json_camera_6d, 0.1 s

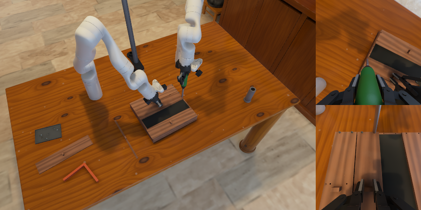R 7 -15 1383, 36 35 87, 51 70 -50, 19. L 148 -145 1307, 0 58 81, -55 68 -49, 38. Camera 1966, 1 -58 -82
{"right": {"position": [0.007, -0.015, 1.383], "rotation": [0.780, -0.621, -0.073, 0.512, 0.702, -0.495], "gripper": 0.019}, "left": {"position": [0.148, -0.145, 1.307], "rotation": [0.838, 0.442, -0.320, -0.545, 0.681, -0.488], "gripper": 0.038}}

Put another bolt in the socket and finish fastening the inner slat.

{"right": {"position": [0.007, -0.015, 1.382], "rotation": [0.781, -0.620, -0.074, 0.511, 0.702, -0.496], "gripper": 0.020}, "left": {"position": [0.148, -0.147, 1.304], "rotation": [0.839, 0.440, -0.321, -0.544, 0.682, -0.488], "gripper": 0.000}}
